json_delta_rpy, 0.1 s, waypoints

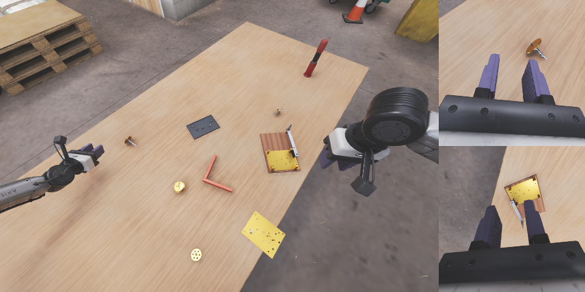R 450 -249 322, 0 0 -100, 0 100 0, 34. L 490 564 102, 89 1 -45, 1 -100 0, 34. Base. Head 8 60. Camera 226 10 717, 50 7 -87, 14 -99 0

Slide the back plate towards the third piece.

{"right": {"position": {"x": 0.0, "y": -0.6, "z": 0.2}, "rotation": {"roll": 0.1, "pitch": -0.3, "yaw": -0.1}}, "left": {"position": {"x": 0.2, "y": -1.1, "z": -1.3}}, "base": {"forward": 0.0, "left": 0.0, "turn_left": 3.7}, "head": {"pan": -0.6, "tilt": -0.1}}
